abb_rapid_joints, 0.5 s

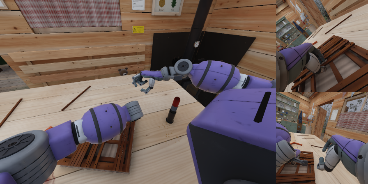R joints -1 79 30 117 121 -35 -22, 470 -273 231, 20 53 -83, 82 37 43, 12, tips 17 28 106, 18 66 107, 6 44 74, -10 40 66. L joints 102 -11 -101 78 40 -115 131, 483 -86 51, 13 17 -98, -70 -68 -21, 17, tips 15 -31 124, 23 -63 125, 7 -62 125, -10 -40 64. Torso joints 381. Base. Head -37 39. Camera 171 -51 512, 63 -47 -62, -60 -80 0
T_ROB_R: MoveAbsJ [-1.2,79.3,30.2,116.5,121.5,-34.9,-21.7], vmax, fine, tool0;
T_ROB_R: g_MoveTo 12.4;
T_ROB_R: Set_thumb [17.1,27.6,106.2];
T_ROB_R: Set_index [17.7,66.3,107.3];
T_ROB_R: Set_middle [6.3,43.7,74.0];
T_ROB_R: Set_ring [-9.9,40.0,65.6];
T_ROB_L: MoveAbsJ [101.5,-11.0,-101.2,78.0,40.0,-115.3,131.4], vmax, fine, tool0;
T_ROB_L: g_MoveTo 16.5;
T_ROB_L: Set_thumb [15.0,-31.1,124.1];
T_ROB_L: Set_index [23.3,-62.9,125.5];
T_ROB_L: Set_middle [6.7,-62.3,125.0];
T_ROB_L: Set_ring [-10.2,-39.8,63.6];
Set_torso [380.9];
Set_base [0.0,0.0,0.0];
Set_head [-36.6,38.6];

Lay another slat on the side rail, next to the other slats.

T_ROB_R: MoveAbsJ [-1.2,79.4,30.1,116.5,121.5,-34.9,-21.7], vmax, fine, tool0;
T_ROB_R: g_MoveTo 12.6;
T_ROB_R: Set_thumb [17.0,27.4,106.2];
T_ROB_R: Set_middle [6.3,43.1,73.9];
T_ROB_R: Set_ring [-9.8,39.8,65.5];
T_ROB_L: MoveAbsJ [108.8,-11.2,-102.5,81.5,48.8,-115.9,134.3], vmax, fine, tool0;
T_ROB_L: g_MoveTo 22.4;
T_ROB_L: Set_thumb [15.0,-27.8,124.1];
T_ROB_L: Set_index [23.3,-65.1,125.5];
T_ROB_L: Set_middle [6.7,-65.7,125.0];
T_ROB_L: Set_ring [-10.2,-39.9,65.6];
